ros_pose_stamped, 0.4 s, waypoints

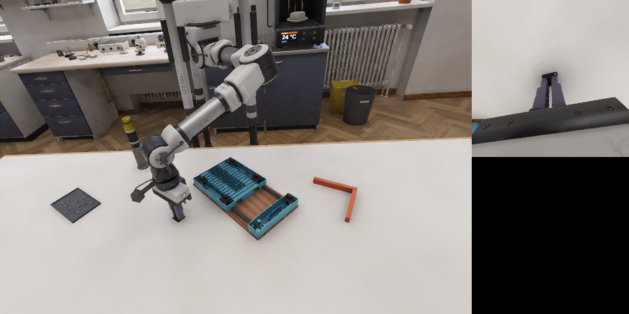R 767 -56 17, 0 0 -100, -56 -83 0, 7. Base. Camera 1260 190 573, -81 -9 -58, -6 99 -8
pose: {position: {x: 0.7668, y: -0.0561, z: 0.0167}, orientation: {x: -0.956, y: 0.293, z: 0.002, w: 0.002}}
gripper: {position: 0.0068}
base: {forward: 0.0000, left: 0.0000, turn_left: 0.000}

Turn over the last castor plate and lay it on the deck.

pose: {position: {x: 0.7677, y: -0.0486, z: 0.0465}, orientation: {x: -0.952, y: 0.305, z: 0.002, w: 0.001}}
gripper: {position: 0.0000}
